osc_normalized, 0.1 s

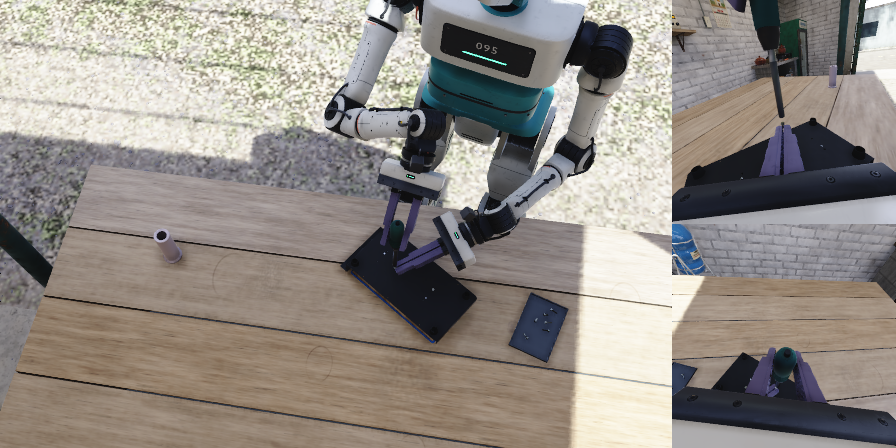R 579 -35 285, 72 4 -69, 5 -100 -1, 31. L 554 -24 103, 68 -68 -27, -70 -71 0, 2. Base. Camera 1207 166 1661, -40 -22 -89, -41 91 -4

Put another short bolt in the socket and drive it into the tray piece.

[0.000, 0.006, -0.013, 0.000, 0.000, 0.000, 0.68, 0.000, 0.000, 0.000, 0.000, 0.000, 0.000, 1.00, 0.000, 0.000, 0.000]
